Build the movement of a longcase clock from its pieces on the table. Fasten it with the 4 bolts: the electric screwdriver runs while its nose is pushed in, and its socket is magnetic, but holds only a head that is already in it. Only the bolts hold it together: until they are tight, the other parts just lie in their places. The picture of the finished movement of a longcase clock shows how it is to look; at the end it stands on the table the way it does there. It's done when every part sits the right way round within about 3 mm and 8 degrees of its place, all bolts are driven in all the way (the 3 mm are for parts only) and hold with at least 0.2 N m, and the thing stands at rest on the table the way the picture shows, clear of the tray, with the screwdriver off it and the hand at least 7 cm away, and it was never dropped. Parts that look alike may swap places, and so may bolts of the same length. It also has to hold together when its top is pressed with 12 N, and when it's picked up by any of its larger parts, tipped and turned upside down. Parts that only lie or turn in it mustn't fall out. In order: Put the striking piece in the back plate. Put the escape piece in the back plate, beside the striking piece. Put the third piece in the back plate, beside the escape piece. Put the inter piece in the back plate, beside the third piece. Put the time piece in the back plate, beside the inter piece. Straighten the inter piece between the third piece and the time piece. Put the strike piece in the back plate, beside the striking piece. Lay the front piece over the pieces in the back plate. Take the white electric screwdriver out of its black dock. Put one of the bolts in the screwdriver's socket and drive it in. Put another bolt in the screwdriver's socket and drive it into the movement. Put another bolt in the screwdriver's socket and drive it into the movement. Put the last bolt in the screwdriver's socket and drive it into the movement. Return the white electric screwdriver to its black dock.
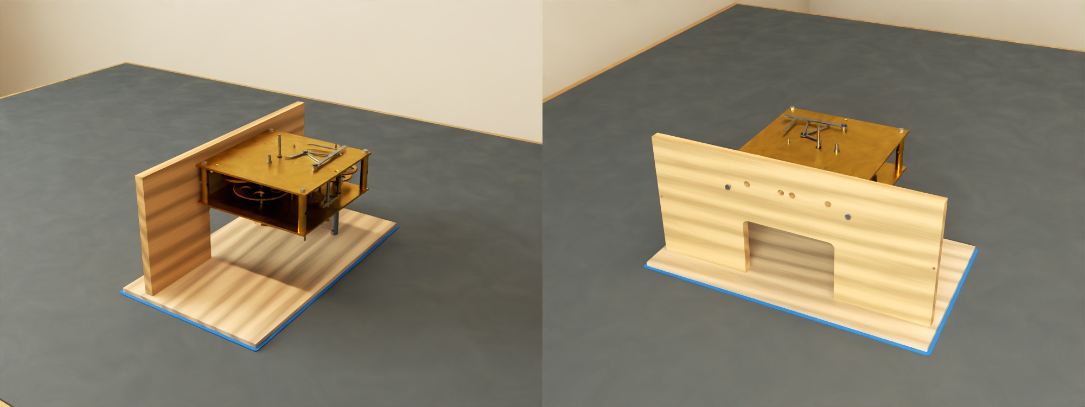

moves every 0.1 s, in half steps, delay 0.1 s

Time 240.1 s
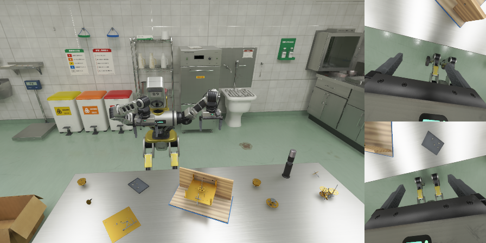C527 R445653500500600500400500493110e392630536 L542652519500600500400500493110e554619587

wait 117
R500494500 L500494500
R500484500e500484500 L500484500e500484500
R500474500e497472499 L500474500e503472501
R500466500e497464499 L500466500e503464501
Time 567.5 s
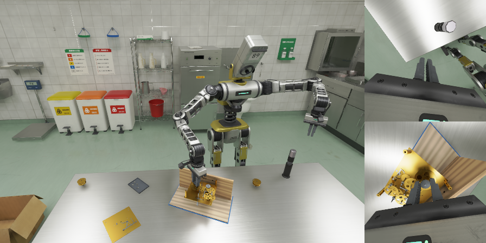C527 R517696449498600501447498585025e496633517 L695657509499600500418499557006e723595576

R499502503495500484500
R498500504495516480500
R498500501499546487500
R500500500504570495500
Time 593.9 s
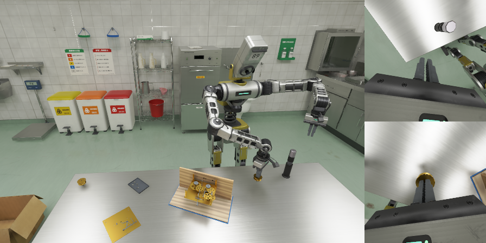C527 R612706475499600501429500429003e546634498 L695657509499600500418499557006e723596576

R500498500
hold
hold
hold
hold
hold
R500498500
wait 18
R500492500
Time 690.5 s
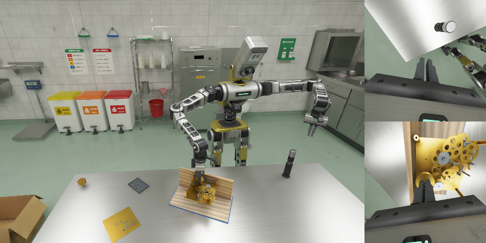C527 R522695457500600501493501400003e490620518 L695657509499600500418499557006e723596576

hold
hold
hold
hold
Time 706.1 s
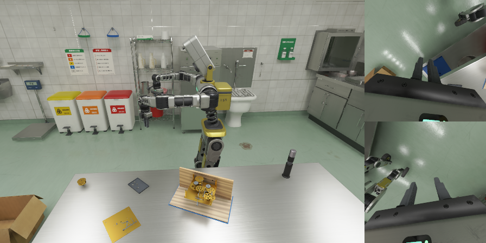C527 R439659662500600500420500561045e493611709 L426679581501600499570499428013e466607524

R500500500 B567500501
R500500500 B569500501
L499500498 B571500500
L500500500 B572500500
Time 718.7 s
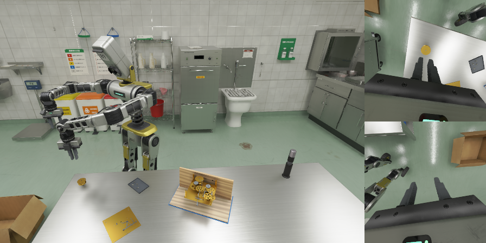C527 R286659541500600500403500474045e282611613 L341679481501600500599499511013e410608477

L501506497500470500500
L503514493500448500500
L505520492500436500500
L505522492500430500500e502506499
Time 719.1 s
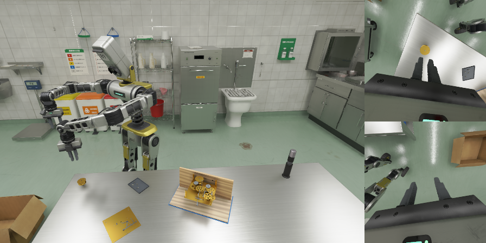C527 R286659541500600500403500474045e282611613 L341681480501600500593499538013e410609477

L506522491500428500500
L506522491500428500500
L506524491500428500500
L505526492500430500500
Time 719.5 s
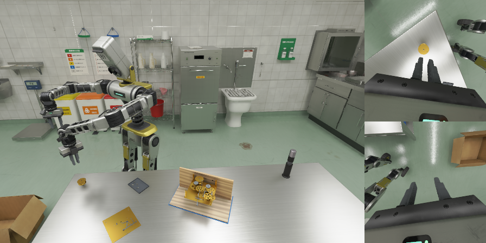C527 R286659541500600500403500474045e282611613 L342686478501600501559499581013e411612477

L505532492500430500500e501512502
L505540492500436500500
L504544495500452500500
L503544498500470500500
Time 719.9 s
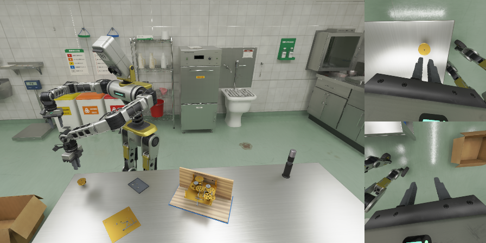C527 R286659541500600500403500474045e282611613 L343694477500600501513499599013e412615477

L502532499498486501500
L500522500
hold
hold
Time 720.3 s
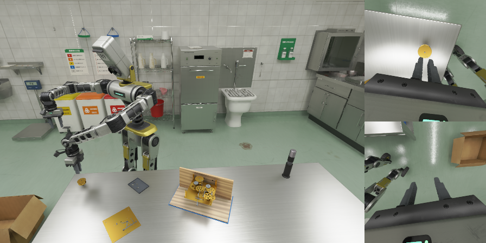C527 R286659541500600500403500474045e282611613 L344701477500600500503500600013e411619478

hold
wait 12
L500504500
L500518500
L499532498
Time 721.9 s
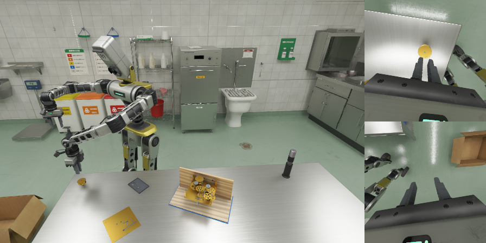C527 R286659541500600500403500474045e282611613 L344701477500600500503500600013e411620478

L499540498
L501544497
L502542499500500500500
L502538499e490516511
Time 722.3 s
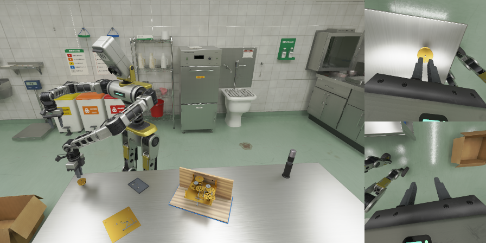C527 R286659541500600500403500474045e282611613 L344709476500600501503499600013e410625480

L500528500
L498518501
L501514502
L501512502
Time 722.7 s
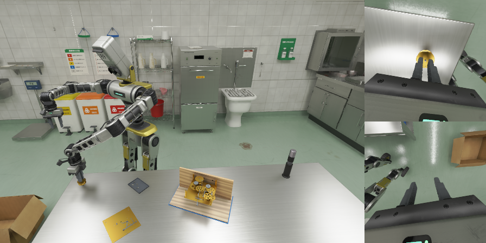C527 R286659541500600500403500474045e282611613 L344716476500600501503499600013e408628482

hold
L500504500500500500494
hold
hold
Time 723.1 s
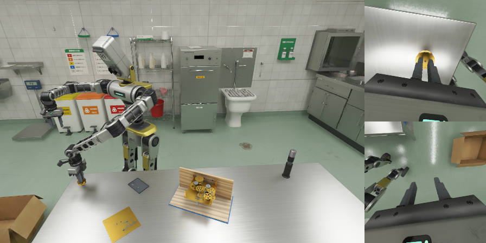C527 R286658541500600500403500474045e282611613 L344717476500600500503500600007e408629483

hold
hold
hold
L500504500500500500495
hold
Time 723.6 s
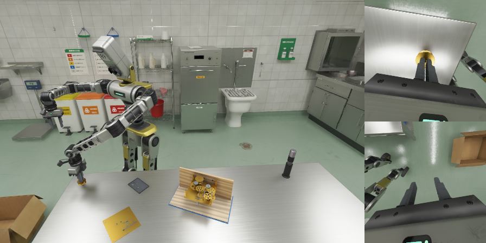C527 R286659541500600500403500474045e282611613 L344717476500600500503500600004e408629483

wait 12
L500502500
L500492500
L500478500
L497458499
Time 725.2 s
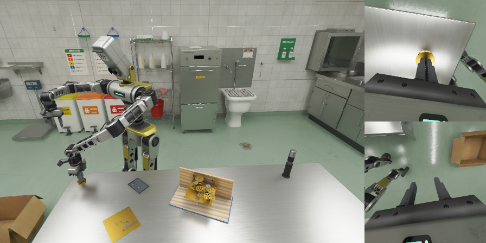C527 R286659541500600500403500474045e282611613 L344716476500600501503499600003e408629483

L498446501
L498450501
L500462500
L500480500
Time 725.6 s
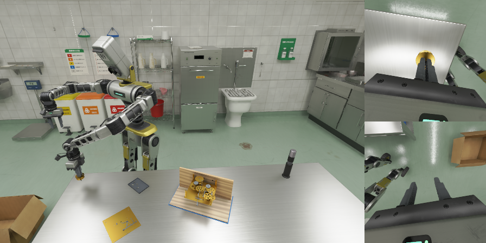C527 R286659541500600500403500474045e282611613 L344706476500600500503500600003e410623480

hold
hold
hold
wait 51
L510494497500496500500
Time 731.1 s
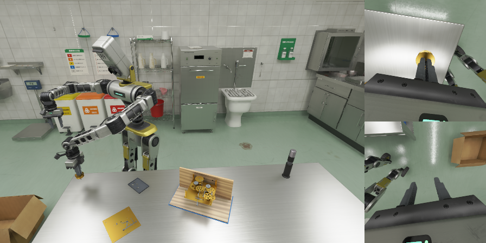C527 R286659541500600500403500474045e282611613 L344704476500600501503499600003e410622479

L526488489500486500500
L545482478501476502500e545478473
L563476469501466502500
L574470464500460500500
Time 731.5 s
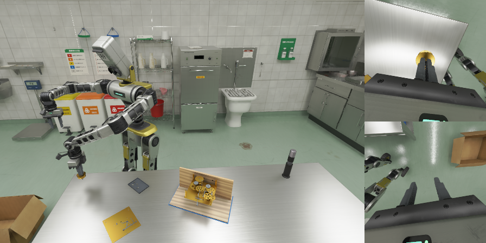C527 R286659541500600500403500474045e282611613 L349702474500600501493499600003e416619476

L579470464500456500500
L582470462501456502500e583472478
L584470461503456501500
L584470461502456499500
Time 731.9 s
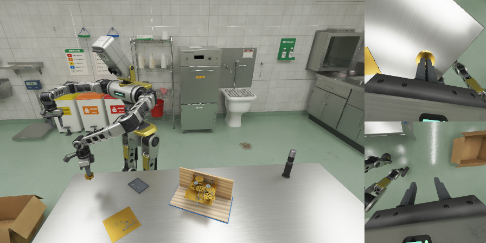C527 R286659541500600500403500474045e282611613 L366696466498600500461499592003e434613469

L582468462500456500500
L580468463500456500500
L580470463500456500500e577478507
L580470463501456502500
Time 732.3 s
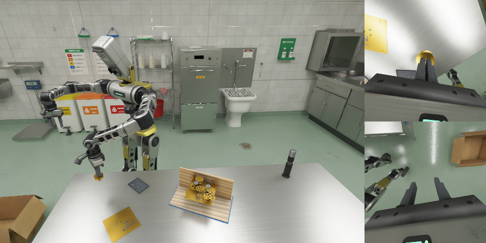C527 R286659541500600500403500474045e282611613 L385689457498600500432498574003e453609468

L582468465501456502500
L582466465502456499500
L582466465502454499500
L582466462501456502500
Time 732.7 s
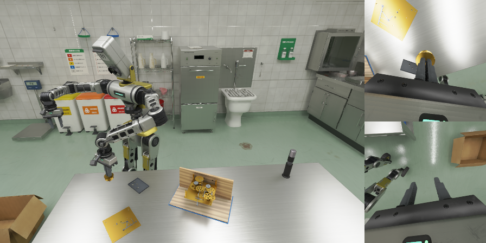C527 R286659541500600500403500474045e282611613 L403682449497600500411497546003e470606472

L582468462501456502500e561488528
L582470462500456500500
L582472462500456500500
L583472464501456502500
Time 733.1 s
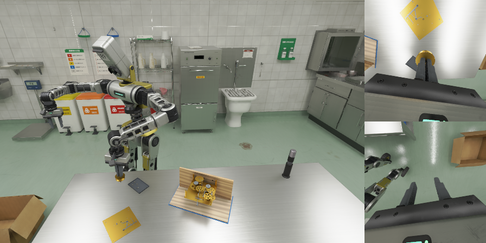C527 R286659541500600500403500474045e282611613 L422675441496600499401496513003e484604478

L583470464501456502500
L582468462503456501500
L582468462503456501500
L583468464500456500500
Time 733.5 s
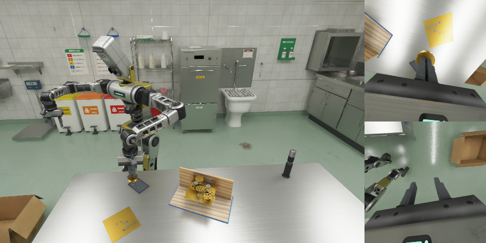C527 R286659541500600500403500474045e282611613 L440669433495600499402495479003e493605484

L584470465500456500500
L583470464501456502500
L582468465503456501500
L577468465503456501500
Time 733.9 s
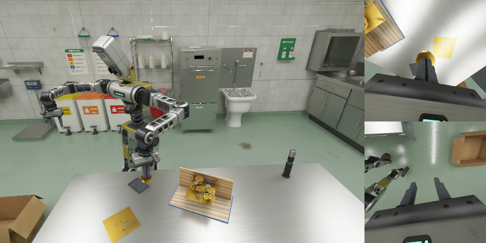C527 R286659541500600500403500474045e282611613 L459662425494600498415494447003e498605488

L573472465500460500500
L558478472500468500500
L539484483500478500500
L520490490500488500500
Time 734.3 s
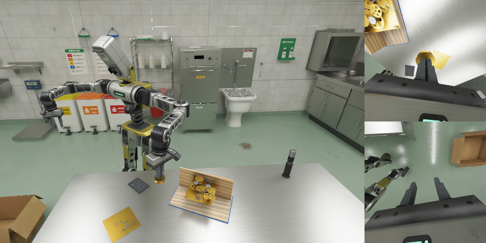C527 R286659541500600500403500474045e282611613 L475656418494600498435495424003e497604488

L510496497
hold
hold
hold
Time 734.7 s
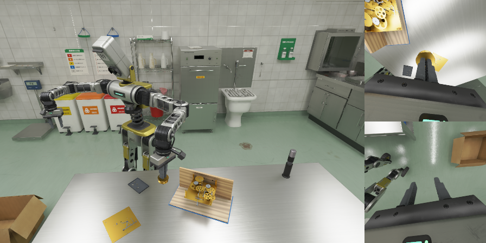C527 R286659541500600500403500474045e282611613 L478655416494600498439495421003e497604488

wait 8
R502496499 L501494502 B500500504
R504496488500498500500 L513494506500498500500 B500500516
R510496470500492500500 L540496516500492500500 B500500532
R520498455500488500500 L566500528500488500500 B500500548
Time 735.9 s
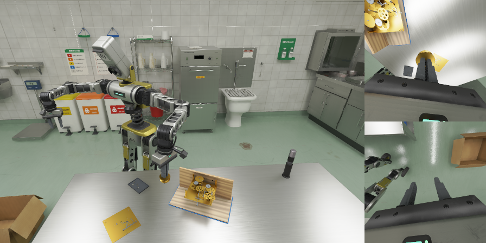C527 R287658538500600500404500472045e282611609 L482654418494600498441495419003e500604490

R527498451500488500500 L571500536500488500500 B500500559
R525500457500490500500 L559498537500490500500 B500500565
R517502471500492500500 L538498528500492500500 B500500565
R511502487 L517498516 B500500562
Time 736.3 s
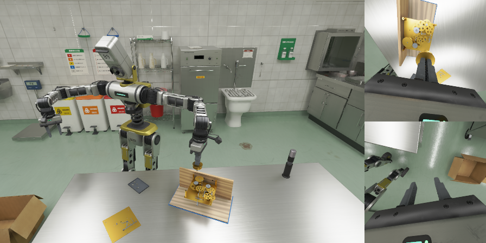C527 R303658508500600501414501448045e282612576 L522654442495600496464495407003e520606516

R498500501498500501500 L497498499500500500500 B500500554
R485500514498504501500 L480498482500504500500 B500500541
R473500528500508500500 L464498463500508500500 B500500526
R464500538500512500500 L449498447500512500500
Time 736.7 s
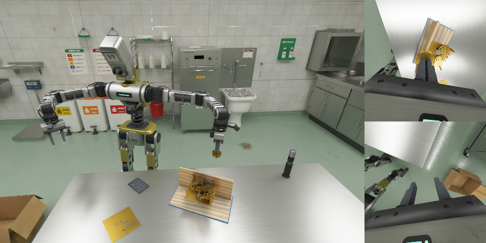C527 R317658491499600500425500434045e285612555 L545654464495600495481495402003e530606536

R461500540499512498500 L445498444500512500500
R466500532499510498500 L454498455499510498500e482484459
R482500520500506500500 L473498474499506498500
R495500508 L491496489
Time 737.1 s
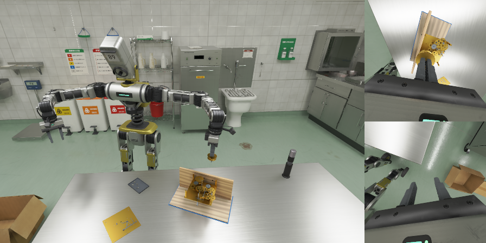C527 R311658498500600500420500440045e281612563 L536654455495600496474495404003e527604528

R499500503
L500500500
R498506501 L497504499
hold
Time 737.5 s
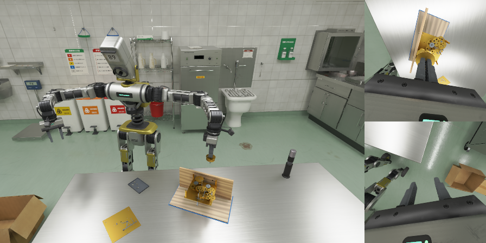C527 R311658499500600500420500440045e281612564 L535654453496600496473495404003e527603527

hold
hold
hold
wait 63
L500508500
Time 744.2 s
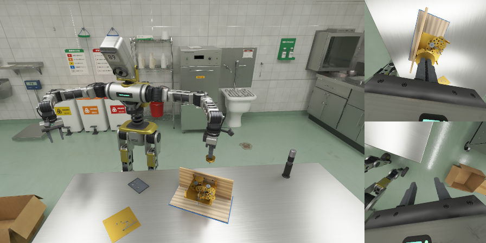C527 R310659499500600500420500440045e281612564 L535655453496600496473495404003e527603527

L497524499
L497544499
L499560498
L500564496500502500500
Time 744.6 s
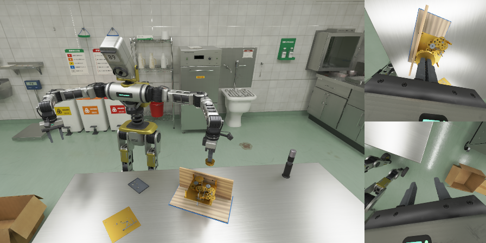C527 R310659499500600500420500440045e281612564 L534662453496600496473495404003e527604527

L500562496
L499556498
L500550500
L498548501
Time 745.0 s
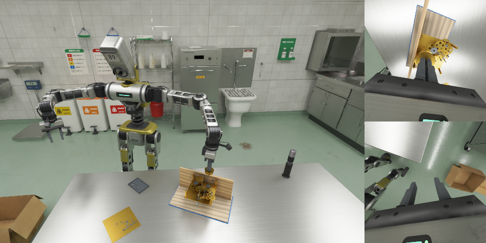C527 R310659499500600500420500440045e281612564 L534676452496600496472495404003e526606525

L497548499
L500542500
L502532499
L502520499
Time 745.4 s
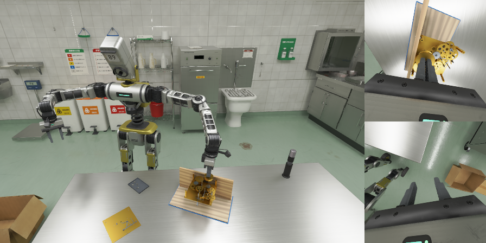C527 R310659499500600500420500440045e281612564 L534686452496600496472495404003e524609522

hold
hold
hold
hold
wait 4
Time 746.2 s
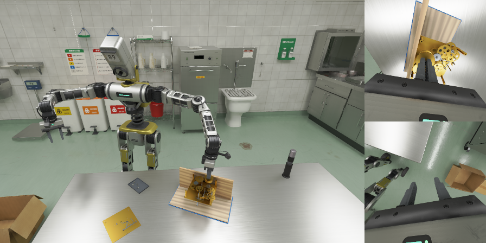C527 R310659499500600500420500440045e281612564 L534688452496600496472495404003e524609521

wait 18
L498500501
L499504503
L500508504
L501510502
L501512502
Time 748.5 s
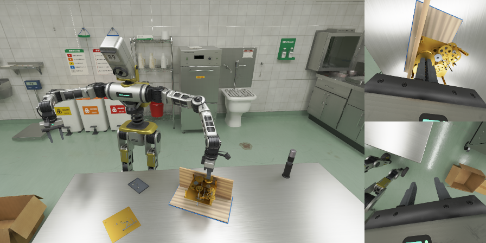C527 R310659499500600500420500440045e281612564 L534689453496600496472495404003e524610522

L501514502
L501514502
L499512503
L498510501
